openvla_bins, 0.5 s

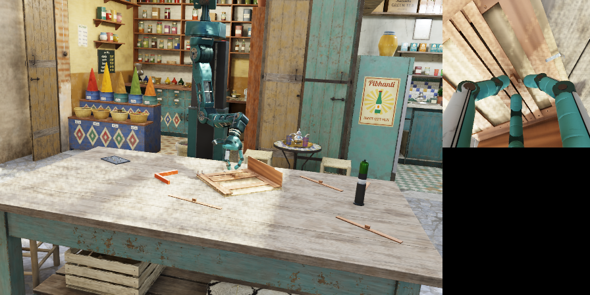R 52 96 1931, -5 98 22, 52 -16 84, 26, tips 0 -20 153, 19 11 152, -19 11 152. Base. Camera 605, 5 -97 -23

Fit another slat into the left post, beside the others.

108 95 54 112 126 141 14 128 136 128 122 124 128 133 125 128 128 128 128
